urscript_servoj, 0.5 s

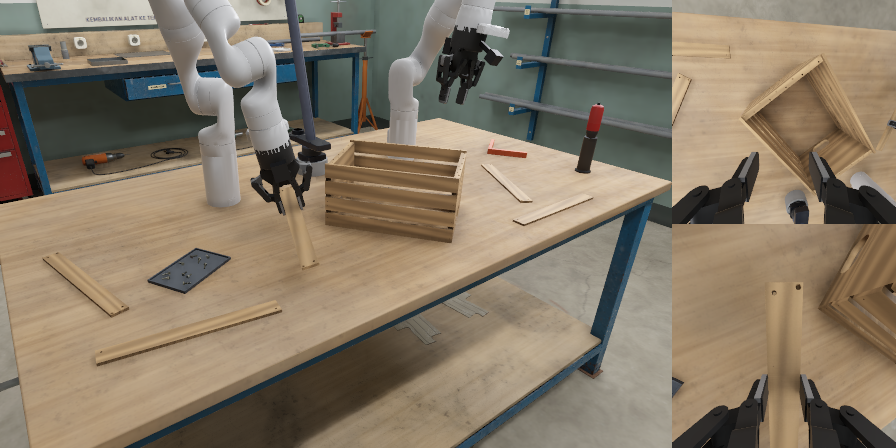R joints -42 31 -44 121 10 38 152, 399 -311 113, -2 26 -97, 38 89 24, 32. L joints -13 33 -61 80 19 80 134, 462 105 308, -7 -16 -98, 1 -99 16, 54. Camera 1244 -787 534, -73 52 -44, 58 82 0
servoj([-0.7368, 0.5487, -0.7634, 2.1039, 0.1749, 0.6558, 2.6586]) # right
rq_move(158) # right
servoj([-0.2219, 0.5733, -1.0638, 1.3877, 0.3320, 1.3964, 2.3445]) # left
rq_move(93) # left

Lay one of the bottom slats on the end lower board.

servoj([-0.8821, 0.6002, -0.7701, 1.9622, -0.2134, 0.8687, 2.4240]) # right
rq_move(255) # right
servoj([-0.6286, 0.7294, -1.3040, 1.6346, 0.0582, 1.0664, 2.6048]) # left
rq_move(91) # left
